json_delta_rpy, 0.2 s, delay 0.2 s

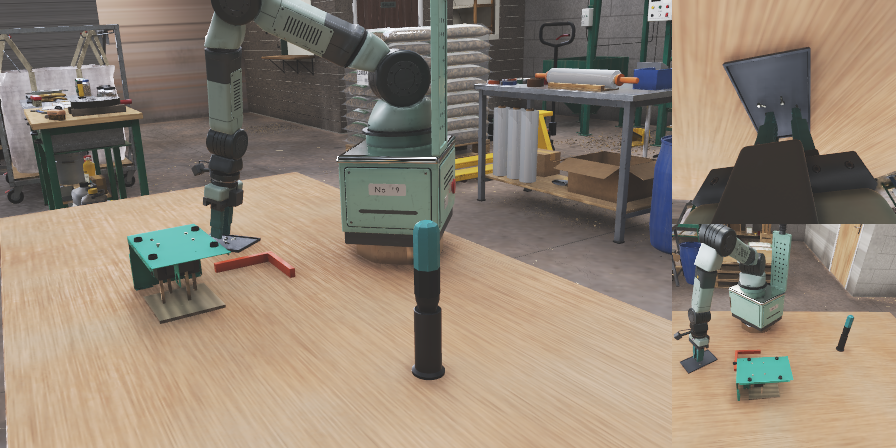R 435 26 34, 20 -2 -98, 12 99 0, 23. Camera -294 1335 479, 30 -91 -29, -95 -30 -5

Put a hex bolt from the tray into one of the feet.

{"arm": {"position": {"x": 0.1, "y": 0.0, "z": -0.4}}}
